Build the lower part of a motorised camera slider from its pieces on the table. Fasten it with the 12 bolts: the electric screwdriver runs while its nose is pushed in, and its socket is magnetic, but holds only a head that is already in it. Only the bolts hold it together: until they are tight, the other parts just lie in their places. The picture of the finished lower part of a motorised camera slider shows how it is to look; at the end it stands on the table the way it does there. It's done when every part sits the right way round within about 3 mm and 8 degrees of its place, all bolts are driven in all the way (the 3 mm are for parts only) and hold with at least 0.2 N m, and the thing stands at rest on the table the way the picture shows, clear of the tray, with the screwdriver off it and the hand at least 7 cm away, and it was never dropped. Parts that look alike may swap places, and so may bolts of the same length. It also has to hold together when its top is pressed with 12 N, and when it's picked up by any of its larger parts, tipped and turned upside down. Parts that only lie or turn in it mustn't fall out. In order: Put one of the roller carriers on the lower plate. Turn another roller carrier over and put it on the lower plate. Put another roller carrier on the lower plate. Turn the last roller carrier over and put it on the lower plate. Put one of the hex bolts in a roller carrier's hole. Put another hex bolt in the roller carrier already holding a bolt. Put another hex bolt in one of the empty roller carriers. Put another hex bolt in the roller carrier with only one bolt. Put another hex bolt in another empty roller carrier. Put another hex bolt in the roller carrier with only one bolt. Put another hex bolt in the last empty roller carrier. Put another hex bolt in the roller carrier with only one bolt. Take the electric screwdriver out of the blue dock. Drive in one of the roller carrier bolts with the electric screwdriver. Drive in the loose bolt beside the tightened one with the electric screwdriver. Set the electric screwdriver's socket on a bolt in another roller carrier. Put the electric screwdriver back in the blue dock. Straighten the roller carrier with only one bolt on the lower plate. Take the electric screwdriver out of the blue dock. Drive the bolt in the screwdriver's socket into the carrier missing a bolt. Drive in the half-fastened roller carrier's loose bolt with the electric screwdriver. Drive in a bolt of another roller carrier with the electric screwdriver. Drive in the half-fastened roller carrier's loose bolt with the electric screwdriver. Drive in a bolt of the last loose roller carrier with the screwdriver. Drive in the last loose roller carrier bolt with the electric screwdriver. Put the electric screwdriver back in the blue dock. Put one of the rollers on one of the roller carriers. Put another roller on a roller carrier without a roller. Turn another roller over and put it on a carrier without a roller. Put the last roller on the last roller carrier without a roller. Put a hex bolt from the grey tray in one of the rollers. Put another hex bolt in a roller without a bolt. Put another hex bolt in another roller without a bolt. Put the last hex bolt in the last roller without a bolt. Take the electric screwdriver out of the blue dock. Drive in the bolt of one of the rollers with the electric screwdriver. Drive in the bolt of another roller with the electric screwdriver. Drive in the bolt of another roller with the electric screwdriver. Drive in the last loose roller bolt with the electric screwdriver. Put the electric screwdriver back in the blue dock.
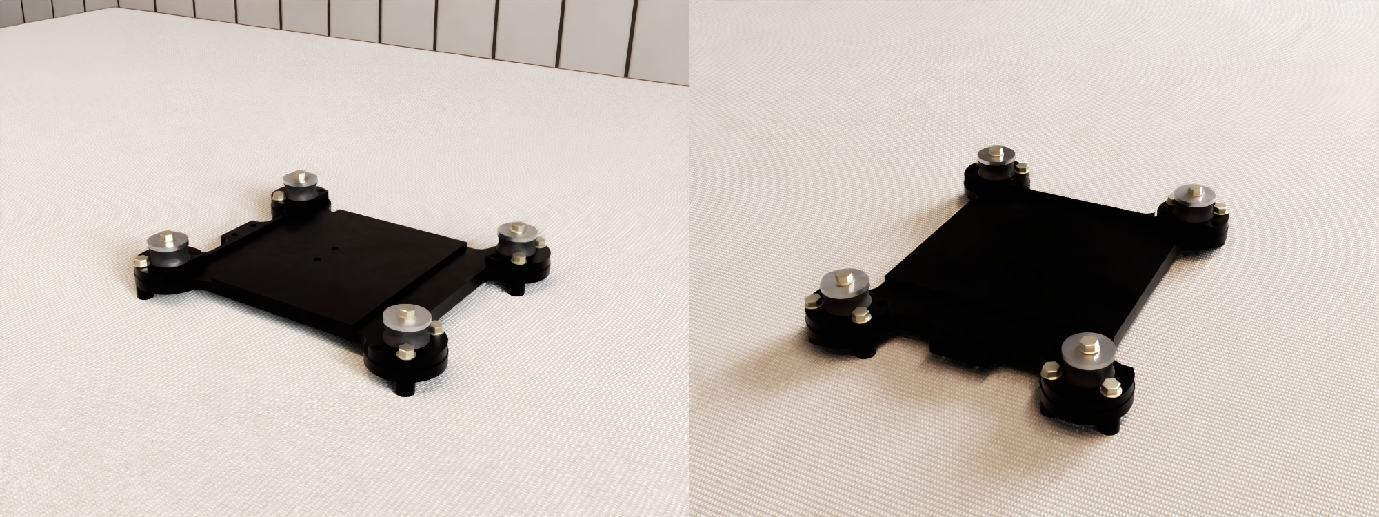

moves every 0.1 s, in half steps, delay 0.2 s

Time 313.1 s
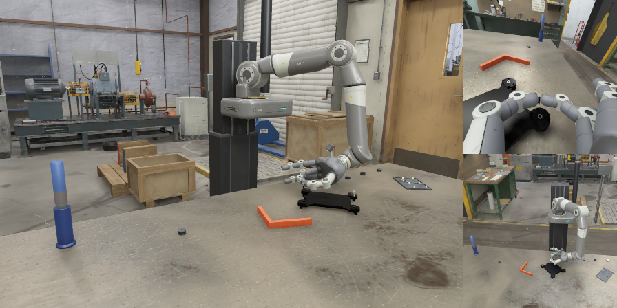C513 R566594546415529457453493588001t500486658i530605671m500511660r470606671e608478595

hold
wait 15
R501504502
R504506502
R504508502
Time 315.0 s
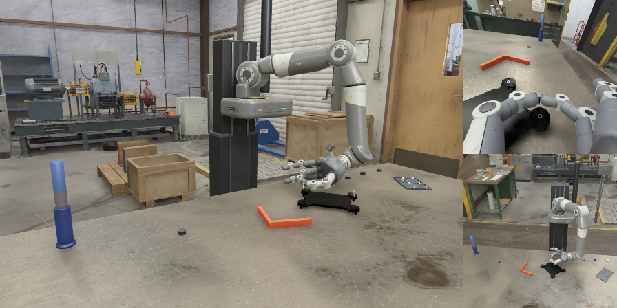C513 R566594546414529457453493588002t500486658i530605671m500511660r470606671e608478595

R504508502
hold
hold
hold
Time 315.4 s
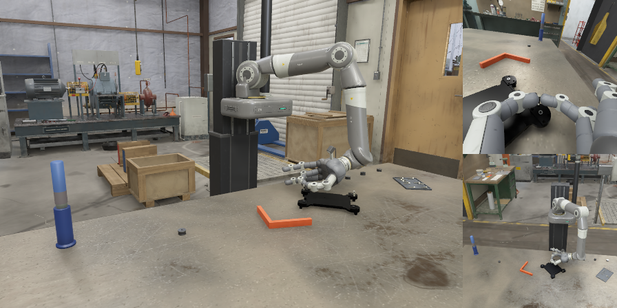C513 R567596546414529457453493588002t500486658i530605671m500511660r470606671e608480595

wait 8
R500502500
R500508500
R500512500
R500510500
hold
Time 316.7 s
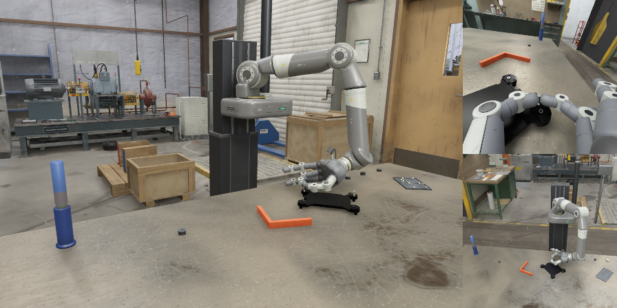C513 R567597546414529457453493588002t500486658i530605671m500511660r470606671e608482595

hold
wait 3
Rt500502499m500498499
Rt500501500m500499500
Rt500498500m500501500
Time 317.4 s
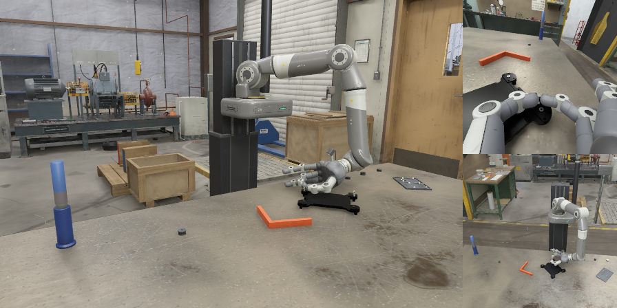C513 R567598546415529457453493588002t500486658i530605671m500511660r470606671e608482595

Rt500497500m500503500
Rt500495500m500505500
Ri500508495m500505500r500508495
Ri500513492r500513491
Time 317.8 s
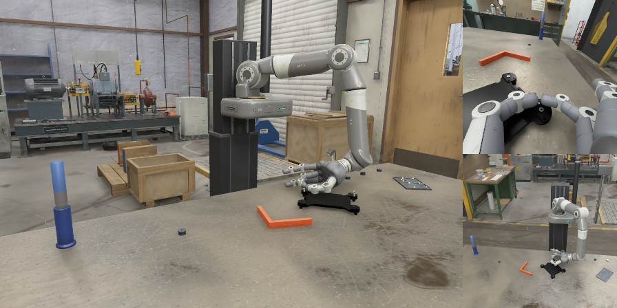C513 R567598546414529457453493588005t500484658i530605671m500512660r470606671e608482595

Ri500513491r500514490
Ri500511491r500511491
Ri500507494r500507494
Ri500506495r500505496
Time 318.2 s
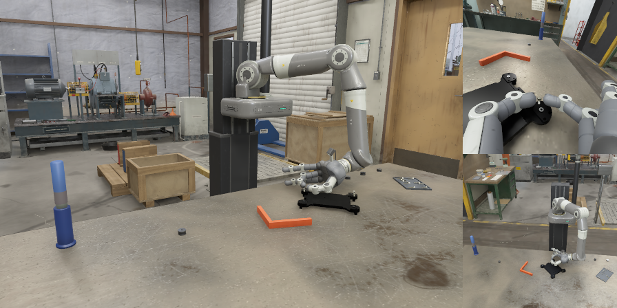C513 R567598546414529457453493588012t500481658i530618662m500516660r470620661e608482595

hold
hold
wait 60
R500494500
R500480500
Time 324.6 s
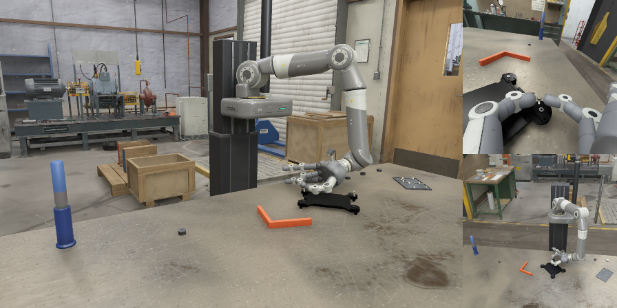C513 R567598546414529457453493588012t500481658i530624657m500516660r470625657e608482595

R508468504500502497500
R529462512504506492500
R552462521507508486500
R573468527507512481500
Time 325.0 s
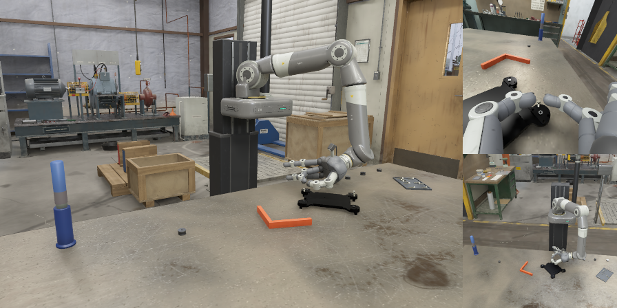C513 R570592548415532459455493589012t500481658i530624657m500516660r470625657e607475595

R585476533509514477500t500501499m500498499
R588480536509516477500t500503498i500497502m500495497r500497503
R588484536508516475500t500505497i500493506m500492496r500493506
R588488536509514474500t500506497i500492506m500491496r500493506
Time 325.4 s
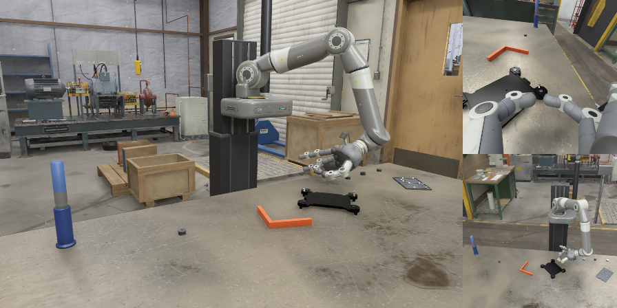C513 R588586555418549470463494593010t500482658i530624658m500515659r470624657e604465596

R587490534509514474500t500505498i500492506r500492506
R588494533506514474500t500498502i500506495m500505503r500505495
R591498533506514474500i500508494m500507504r500507494
R591498536506516474500t500497502
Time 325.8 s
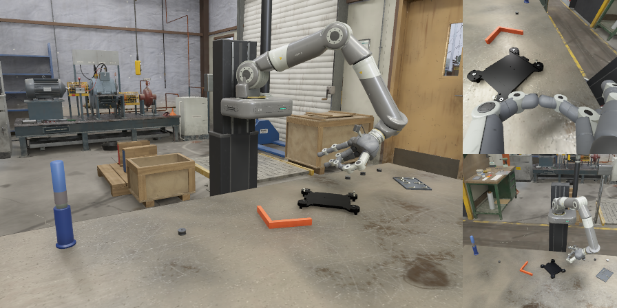C513 R606584562425564480470495595000t500486655i530616664m500508656r470616664e602461596

R588498536505516472500
R587500534505514472500i500501499
R588500536505514472500
R588500536502514472500
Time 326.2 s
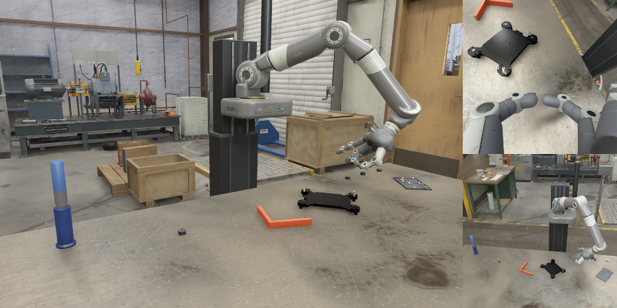C513 R628584571440579491482497598007t500484657i530624657m500514660r470625657e602460596

R585502536502514472500
R586506537502512472500
R586512537502512472500
R586518537500514472500
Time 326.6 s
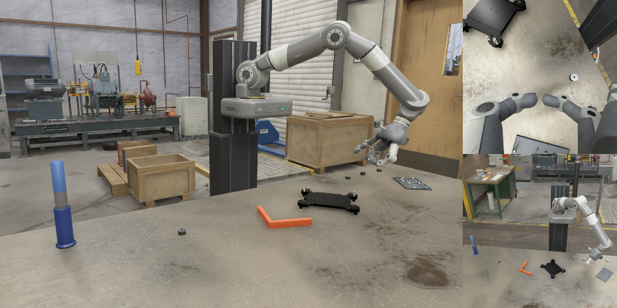C513 R646584578455589497490498600008t500483658i530625657m500514660r470625657e602460596

R585522536500514472500
R583526537500512472500
R579530535500510472500
R571530532498510476500
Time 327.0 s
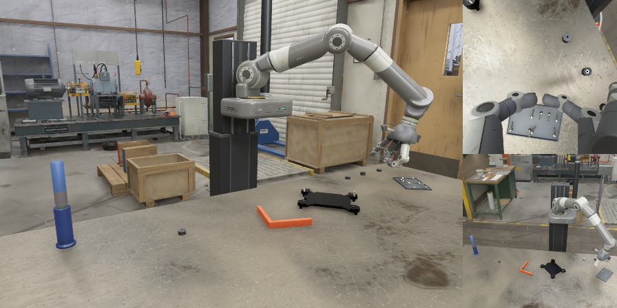C513 R666588586473596501500499600008t500483658i530625657m500514660r470625657e604463597

R558524525499508480500
R537516519500506487500
R519508507501504492500
hold
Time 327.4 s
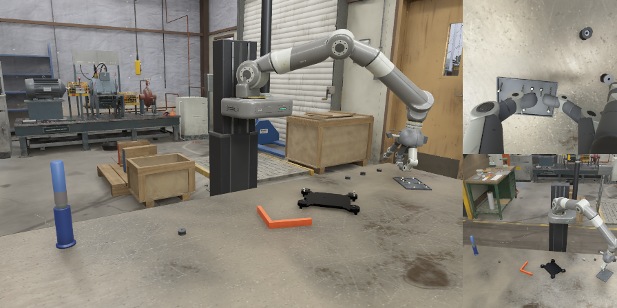C513 R680594592488599501507500600008t500483658i530625657m500514660r470625657e607468600

R500502500
hold
hold
hold
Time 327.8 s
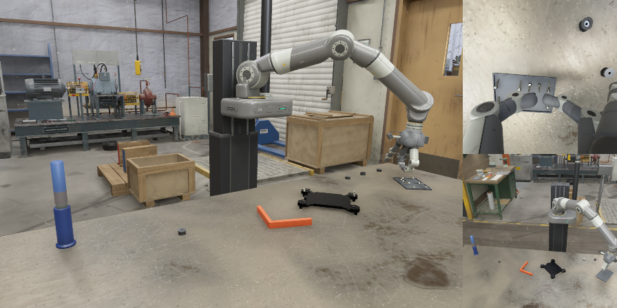C513 R682594593491600502508499600008t500483658i530625657m500514660r470625657e608469600

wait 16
R497504500497500497500
R490512501497500490500
R483520501497500484500
R479526500497498481500
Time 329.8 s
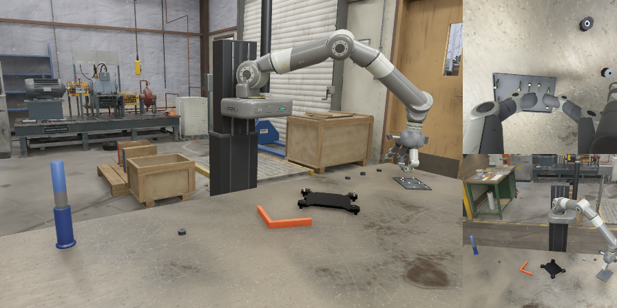C513 R682595593493600500508500600008t500483658i530625657m500514660r470625657e607467599

R480528501496498483500e484478484
R488524502498500488500
R494518502500500494500
R497516500
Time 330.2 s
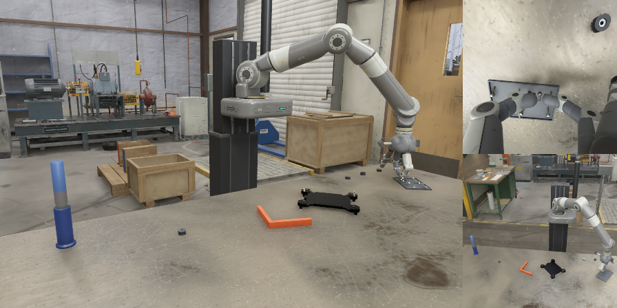C513 R678601593505600498507502600008t500483658i530625657m500514660r470625657e604463596

R500512497
hold
hold
R506500500
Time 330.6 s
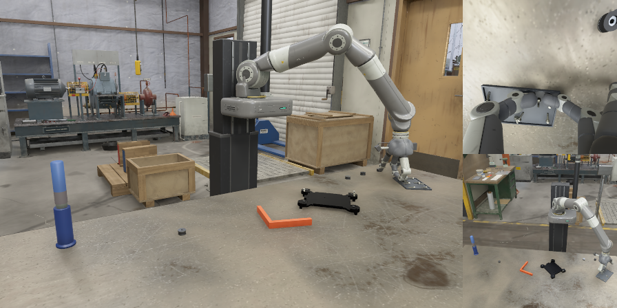C513 R677604593506600498508502600008t500483658i530625657m500514660r470625657e604464596

R508500501
R508500501
R507500499
hold
